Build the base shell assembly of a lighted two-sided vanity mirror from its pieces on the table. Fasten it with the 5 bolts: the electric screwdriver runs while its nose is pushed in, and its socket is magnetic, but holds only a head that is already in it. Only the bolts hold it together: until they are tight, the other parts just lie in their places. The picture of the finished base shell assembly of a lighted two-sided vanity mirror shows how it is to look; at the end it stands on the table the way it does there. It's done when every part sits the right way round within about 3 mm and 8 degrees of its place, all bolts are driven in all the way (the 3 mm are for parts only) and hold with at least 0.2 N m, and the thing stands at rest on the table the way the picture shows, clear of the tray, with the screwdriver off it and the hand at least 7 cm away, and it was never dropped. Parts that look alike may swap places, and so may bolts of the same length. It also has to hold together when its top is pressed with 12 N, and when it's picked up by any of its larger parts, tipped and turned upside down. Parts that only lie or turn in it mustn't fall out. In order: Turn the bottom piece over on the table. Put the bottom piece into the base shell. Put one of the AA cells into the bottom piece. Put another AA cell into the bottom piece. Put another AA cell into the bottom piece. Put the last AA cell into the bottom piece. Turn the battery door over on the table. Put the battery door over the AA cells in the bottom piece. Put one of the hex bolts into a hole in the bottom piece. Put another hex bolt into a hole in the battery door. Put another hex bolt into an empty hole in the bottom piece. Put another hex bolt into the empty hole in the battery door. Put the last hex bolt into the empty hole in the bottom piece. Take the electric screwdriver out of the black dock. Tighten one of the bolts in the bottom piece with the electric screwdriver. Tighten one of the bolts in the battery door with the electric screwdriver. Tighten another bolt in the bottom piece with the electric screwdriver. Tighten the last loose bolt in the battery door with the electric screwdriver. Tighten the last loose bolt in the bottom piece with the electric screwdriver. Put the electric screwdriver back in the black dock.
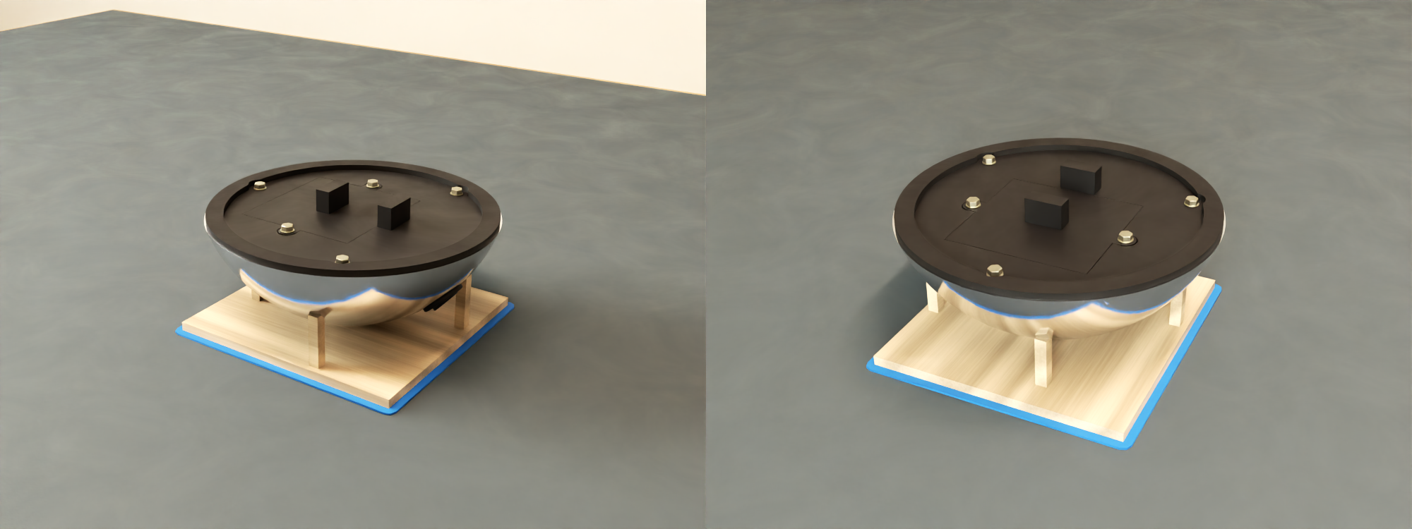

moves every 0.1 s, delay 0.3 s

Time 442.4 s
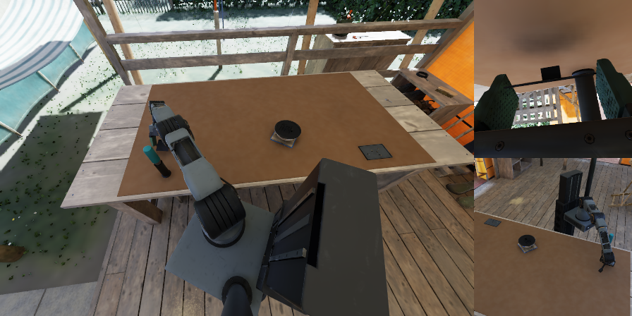C556 R398673385492581442599499485085e446604347 E432556

R497499500490523496500
R498500500489523496500
R498499500489522496500
R498499500489522495500
R498499500488522494500
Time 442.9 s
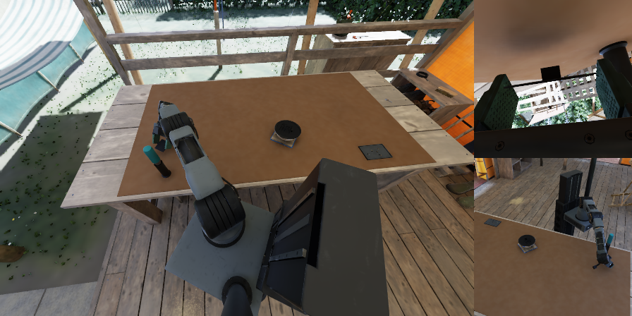C556 R397673384472572437583486446085e450602348 E432556

R498499500488522495500
R497499500487521495500
R498499500487521495500
R498499501486520494500
R498499501486520494500
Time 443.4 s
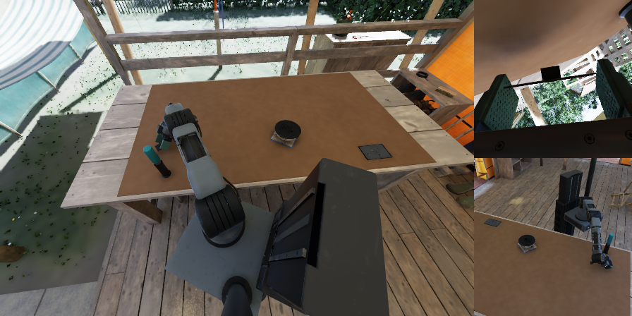C556 R396672384453563438554465423085e454599350 E432556

R498499501486520494500
R498499501485520494500
R499499501484519495500
R498500501484519495500
R498499501484519495500
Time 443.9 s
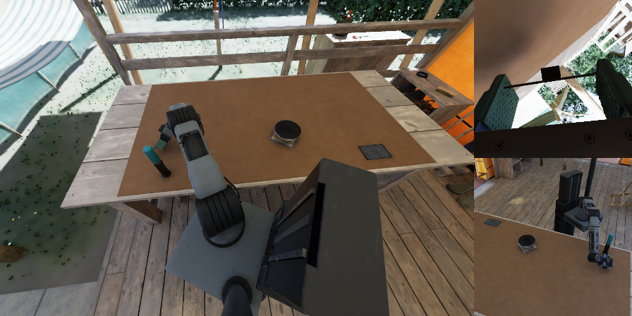C556 R395672385437553444520441422085e456596350 E432556

R498500501484519494500
R499500501484518495500
R499500501483518495500
R499499502483518495500
R499500502483518495500
